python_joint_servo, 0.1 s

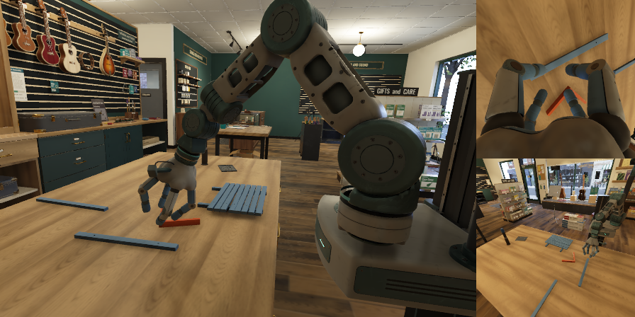R joints -71 98 32 105 -12 20 44, 576 -5 111, 42 0 -91, 38 -91 17, 56, tips 0 -37 157, 38 0 157, 0 38 157, -38 0 157. Torso joints 578. Base. Camera 277 583 398, 16 -96 -21, -99 -17 4
arm.servo_j([-1.235, 1.709, 0.557, 1.839, -0.212, 0.352, 0.776])
arm.gripper.move(0.056)
arm.move_thumb(0.000, -0.037, 0.157)
arm.move_index(0.038, 0.000, 0.157)
arm.move_middle(0.000, 0.038, 0.157)
arm.move_ring(-0.038, 0.000, 0.157)
torso.move(0.578)
base.move(0.000, 0.000, 0.000)

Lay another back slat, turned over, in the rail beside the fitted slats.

arm.servo_j([-1.202, 1.656, 0.560, 1.785, -0.186, 0.458, 0.529])
arm.move_thumb(0.000, -0.037, 0.158)
arm.move_middle(0.000, 0.039, 0.157)
